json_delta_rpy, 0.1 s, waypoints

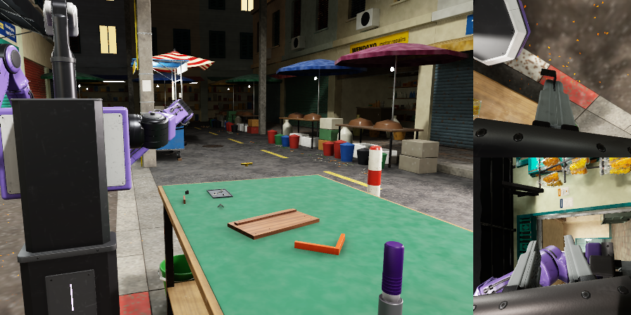R 453 41 1004, 47 82 31, 16 27 -95, 35. L 412 149 848, 0 0 -100, 94 35 0, 1. Base. Camera -1120 -112 1203, 93 -33 -15, -33 -94 0

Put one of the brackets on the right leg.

{"right": {"position": {"x": 0.7, "y": -14.7, "z": -0.2}, "rotation": {"roll": -0.4, "pitch": 0.1, "yaw": 0.7}}, "left": {"position": {"x": 4.6, "y": -14.0, "z": -0.2}, "rotation": {"roll": -0.1, "pitch": 0.2, "yaw": 0.3}, "grip": 0.00}, "base": {"forward": 0.0, "left": 0.0, "turn_left": -2.6}}
